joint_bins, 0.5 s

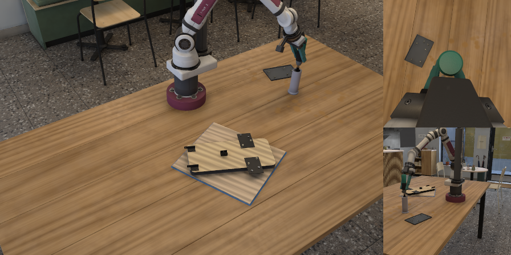R joints -53 24 108 30 35 -80, 222 423 177, -2 50 -87, 100 4 0, 30. Camera 1183 -754 1045, -63 42 -65, 55 83 0

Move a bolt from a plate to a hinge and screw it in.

144 101 95 67 198 145 1
